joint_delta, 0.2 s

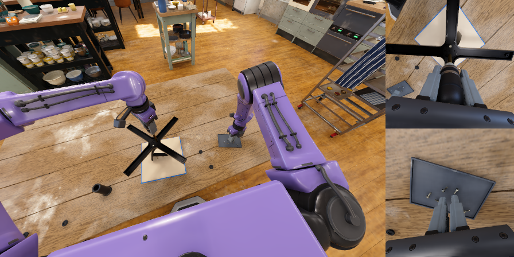R joints 110 1 -21 94 57 -38 128, 439 -367 34, -10 9 -99, 14 -98 -10, 10. L joints 117 30 69 105 -41 -93 41, 459 71 310, 0 0 -100, 82 58 0, 35. Torso joints 809. Base. Camera 118 -19 753, 54 -15 -83, -27 -96 0

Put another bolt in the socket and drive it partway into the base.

R512510509508477512378501 L499500499499501499499490 T498 B500500500
